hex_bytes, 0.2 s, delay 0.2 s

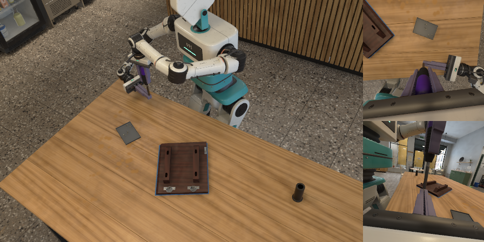R -327 1345 1441, 66 8 -75, -75 0 -66, 2. L -321 1215 1434, 0 100 1, -86 -1 52, 31. Base. Camera 1479, -8 74 67, 99 10 0

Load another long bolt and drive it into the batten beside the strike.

800800800800800800FE2800800800800800800D0C800800800
